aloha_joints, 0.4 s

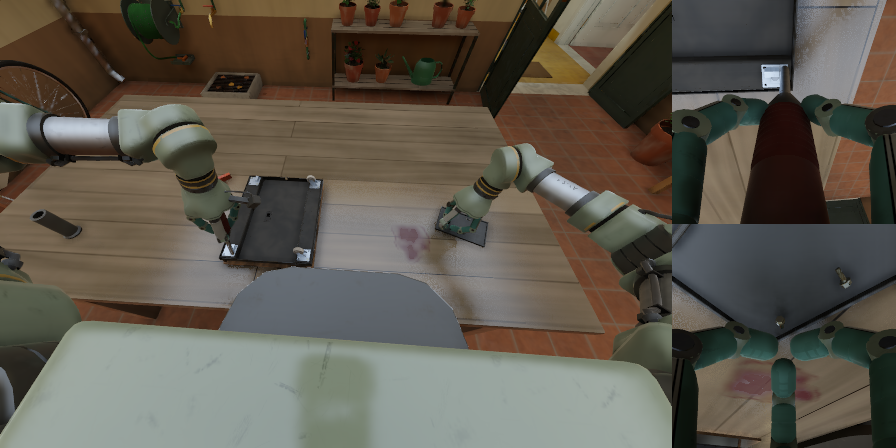R joints 59 52 -70 87 -122 99 0, 475 -310 784, -14 24 -96, -99 -1 14, 11, tips 0 -13 133, 12 7 132, -12 7 133. L joints 101 58 -108 133 -124 108 -109, 343 287 921, -8 14 -99, -86 -51 0, 25, tips 0 22 145, 15 -11 144, -18 -8 144. Torso joints 349. Base. Camera 95 5 1369, 53 4 -85, 7 -100 0
[1.763, 1.008, -1.881, 2.327, -2.158, 1.880, -1.908, 0.17, 0.000, 0.022, 0.145, 0.015, -0.011, 0.144, -0.018, -0.008, 0.144, 1.027, 0.916, -1.227, 1.515, -2.137, 1.732, 0.000, 0.08, 0.000, -0.013, 0.133, 0.012, 0.007, 0.132, -0.012, 0.007, 0.133, 0.349, 0.000, 0.000, 0.000]

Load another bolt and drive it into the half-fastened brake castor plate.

[1.762, 1.014, -1.876, 2.326, -2.155, 1.873, -1.911, 0.07, 0.001, 0.000, 0.133, -0.010, 0.009, 0.124, 0.006, 0.004, 0.129, 1.026, 0.916, -1.227, 1.515, -2.136, 1.732, 0.000, 0.08, 0.000, -0.014, 0.133, 0.011, 0.006, 0.132, -0.012, 0.007, 0.133, 0.349, 0.000, 0.000, 0.000]
